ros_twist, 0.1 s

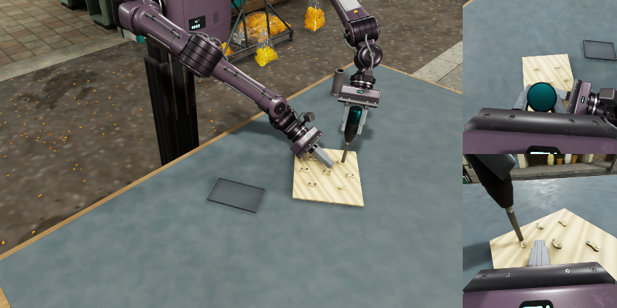R 643 63 22, 87 14 -47, 15 -99 0, 0. L 669 100 149, 26 -51 -82, -89 -45 0, 35. Base. Camera 1070 -746 772, -57 52 -64, 68 73 -1

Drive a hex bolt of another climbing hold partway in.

right_twist: {linear: {x: 0.000, y: 0.000, z: 0.000}, angular: {x: 0.00, y: 0.00, z: 0.00}}
right_gripper: {position: 0.000}
left_twist: {linear: {x: 0.007, y: 0.007, z: 0.040}, angular: {x: 0.00, y: 0.00, z: 0.00}}
left_gripper: {position: 0.000}
cmd_vel: {linear: {x: 0.000, y: 0.000}, angular: {z: 0.00}}
